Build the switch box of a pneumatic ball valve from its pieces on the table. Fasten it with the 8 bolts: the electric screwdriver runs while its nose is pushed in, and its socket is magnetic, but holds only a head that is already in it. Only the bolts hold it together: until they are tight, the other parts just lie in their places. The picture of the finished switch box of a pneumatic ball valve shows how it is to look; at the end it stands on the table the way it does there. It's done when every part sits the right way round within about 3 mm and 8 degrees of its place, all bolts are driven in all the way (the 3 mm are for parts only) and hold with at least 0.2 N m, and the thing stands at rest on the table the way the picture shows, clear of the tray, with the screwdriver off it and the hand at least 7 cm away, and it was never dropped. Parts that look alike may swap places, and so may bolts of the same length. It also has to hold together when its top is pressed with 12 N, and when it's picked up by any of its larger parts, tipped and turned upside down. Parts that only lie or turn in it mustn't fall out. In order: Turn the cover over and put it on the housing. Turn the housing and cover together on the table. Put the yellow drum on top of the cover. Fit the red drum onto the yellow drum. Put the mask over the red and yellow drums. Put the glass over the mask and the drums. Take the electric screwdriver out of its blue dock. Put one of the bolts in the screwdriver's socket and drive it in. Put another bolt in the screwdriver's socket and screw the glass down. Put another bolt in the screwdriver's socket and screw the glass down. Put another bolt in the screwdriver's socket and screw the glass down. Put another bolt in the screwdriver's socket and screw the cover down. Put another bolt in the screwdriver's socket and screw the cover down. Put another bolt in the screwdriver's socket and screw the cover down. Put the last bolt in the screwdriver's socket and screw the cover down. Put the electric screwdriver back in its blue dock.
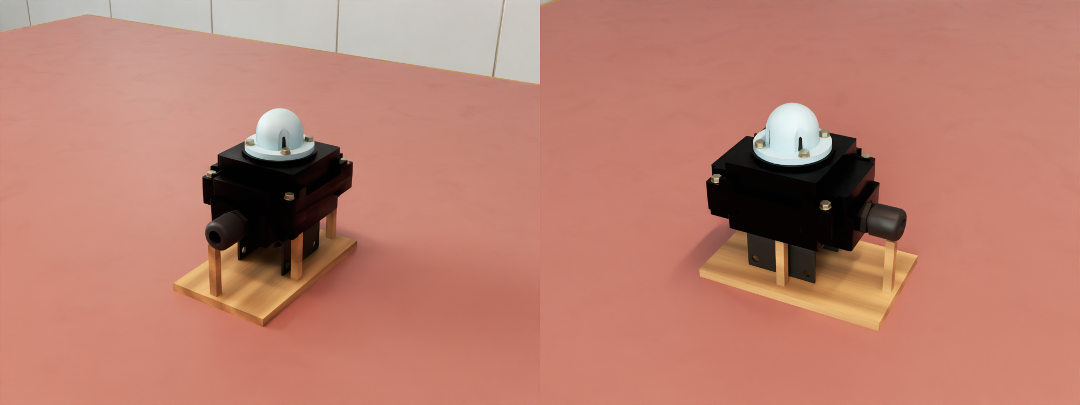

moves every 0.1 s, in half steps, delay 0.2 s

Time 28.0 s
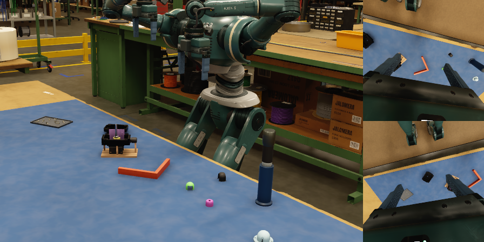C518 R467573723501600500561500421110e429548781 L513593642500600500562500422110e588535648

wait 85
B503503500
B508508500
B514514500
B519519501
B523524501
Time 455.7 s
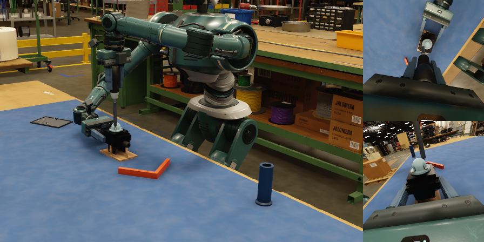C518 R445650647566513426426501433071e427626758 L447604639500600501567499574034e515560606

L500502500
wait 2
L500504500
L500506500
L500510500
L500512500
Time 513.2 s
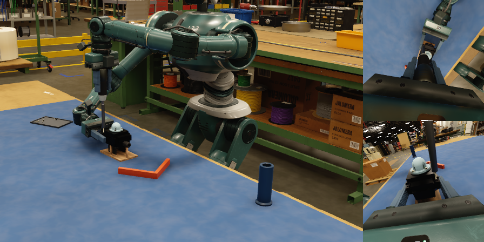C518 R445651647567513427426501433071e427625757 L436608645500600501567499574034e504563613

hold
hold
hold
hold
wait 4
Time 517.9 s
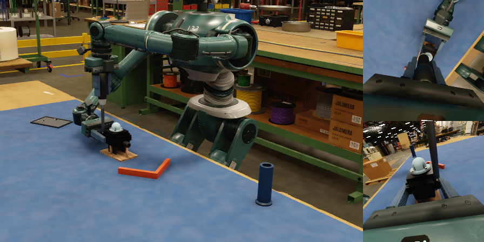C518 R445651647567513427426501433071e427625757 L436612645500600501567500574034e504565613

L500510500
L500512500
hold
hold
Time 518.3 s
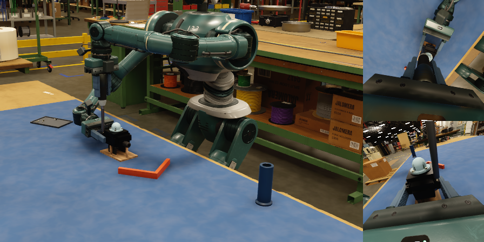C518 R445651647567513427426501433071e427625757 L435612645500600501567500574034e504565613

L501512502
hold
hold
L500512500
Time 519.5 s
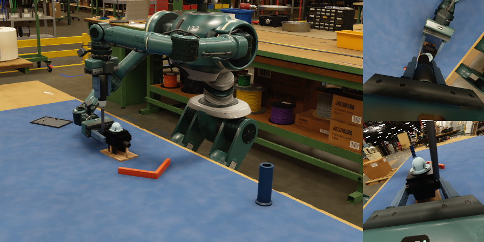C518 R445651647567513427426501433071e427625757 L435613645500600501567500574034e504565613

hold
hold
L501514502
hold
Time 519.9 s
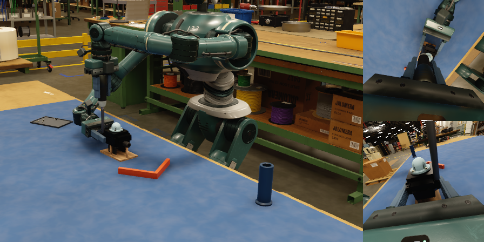C518 R445651647567513427426501433071e427625757 L435613645500600501567499574034e504566613

hold
hold
hold
hold
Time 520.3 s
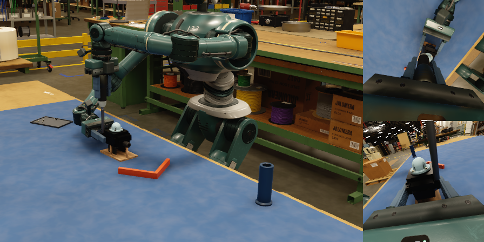C518 R445651647567513427426501433071e427625757 L436613645500600500567500575034e504566613

hold
L500514500
hold
hold
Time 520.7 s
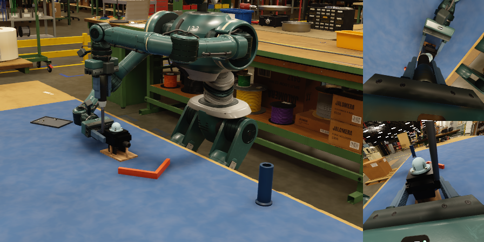C518 R445651647567513427426501433071e427625757 L436613645500600500567500575034e504566613

hold
hold
hold
L500514500
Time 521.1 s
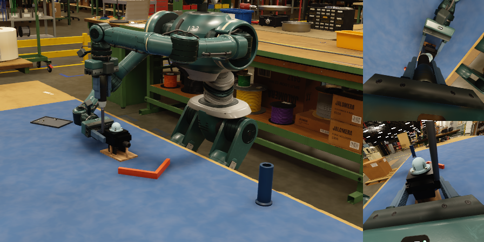C518 R445651647567513427426501433071e427625757 L435613645500600501567500575034e504566613

hold
hold
hold
hold
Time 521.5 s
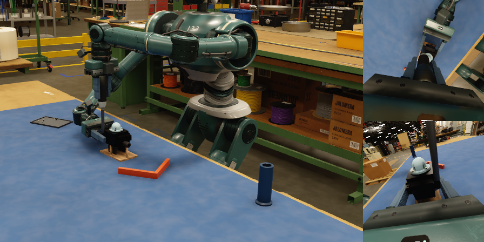C518 R445651647567513427426501433071e427625757 L435614645500600501567499574034e504566613

hold
L501514502
hold
hold
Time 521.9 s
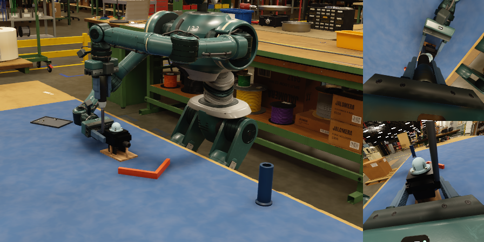C518 R445651647567513427426501433071e427625757 L435614645500600501567499574034e504566613

hold
hold
hold
L500514500502502499500
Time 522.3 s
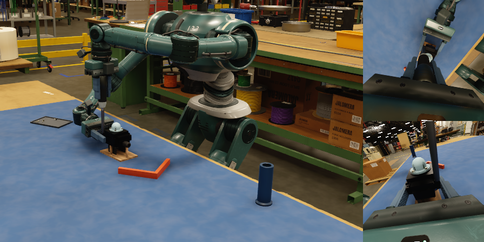C518 R445651647567513427426501433071e427625757 L435614645500600501566500575034e504566613

hold
hold
hold
Le499528498
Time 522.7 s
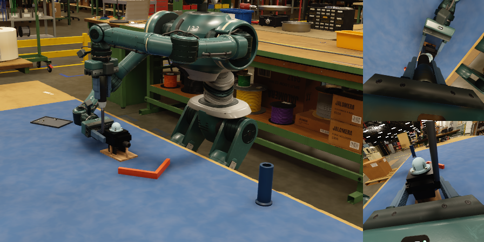C518 R445651647567513427426501433071e427625757 L435614645500600501567499574034e504566613

hold
hold
hold
hold
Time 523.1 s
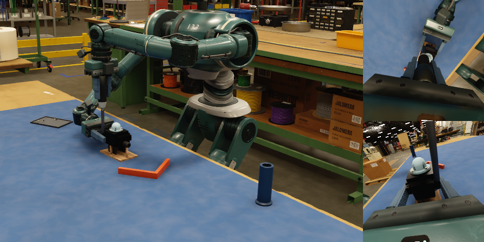C518 R445651647567513427426501433071e428624757 L435614645500600501567499574034e504569613

hold
hold
hold
hold
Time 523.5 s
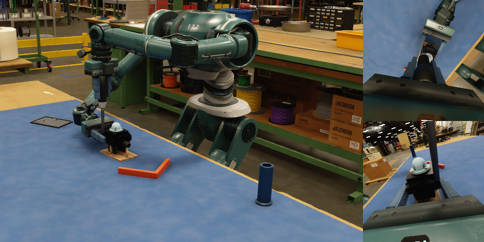C518 R445651647567513427426501433071e427624757 L435614645500600501567499574034e504569613

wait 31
L502510499
L502506499
L502496499
L503486500
L503472500
R500500500500500500514 L501452502
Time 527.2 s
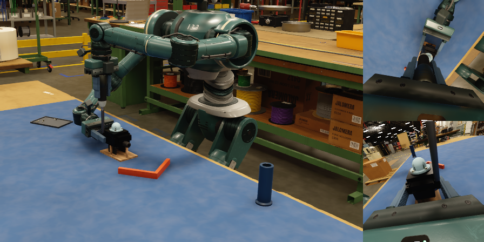C518 R446651647567513427426501433071e427624757 L436613645500600501567499574034e504568613

R500500500500500500513 L501446502
L500448500
L499458498
L499472498
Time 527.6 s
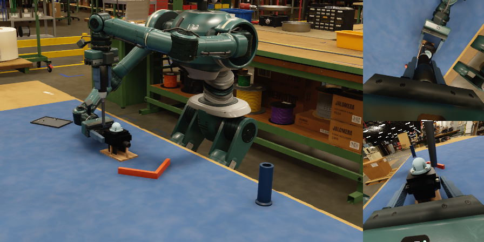C518 R446650647567513427426501433084e427624757 L436604645500600501567499574034e503564613

R497500503
R494498505 L500496500
R484496515
R476494527
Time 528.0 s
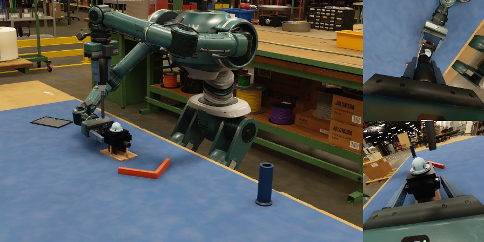C518 R445650647567513427426501433084e427624757 L436599645500600501567499574034e503561614

R464492542503500500500
R455492555508500501500
R447494564520500502500
R442498571535498502460
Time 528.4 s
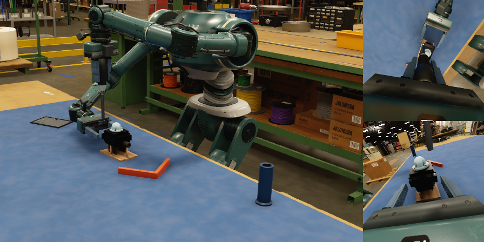C518 R439649654567514427426502433084e426622762 L436599645500600501567499574034e503561614

R438498579548500502460
R431498587558506502460
R432498591562512503460
R434498593563516505461
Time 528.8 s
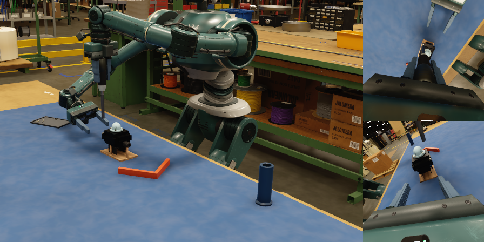C518 R426648669566535433425520436068e419612772 L436599645501600501567499574034e503561614

R435500591562522506500
R429502594560528508500
R427504591559534509500e491440536
R426504589557538510500
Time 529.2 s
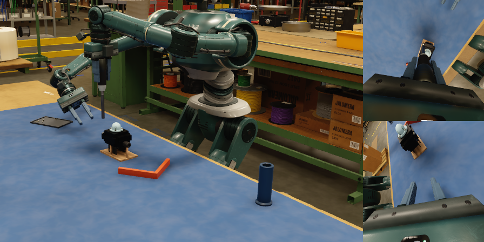C518 R412648689556565448417541462032e413597783 L436599645501600501567499574034e503561614

R424500590554544513500
R425500595553548514500
R425502595550552516500
R428506592545554517500
